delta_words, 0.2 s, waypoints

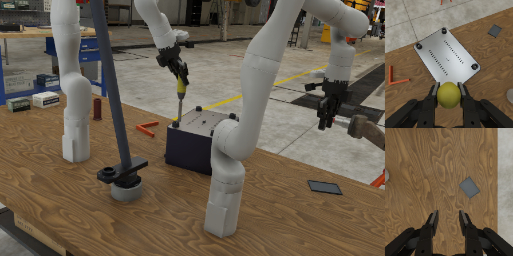R 474 336 1071, 1 100 0, 72 0 69, 40. L -13 279 1265, 43 87 26, 52 0 -85, 34. Camera 627, 3 35 94, 100 -10 0

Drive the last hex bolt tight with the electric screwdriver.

R right 0 tipaway 0 L right 9 down 1 away 2 tipaway 0 close 33
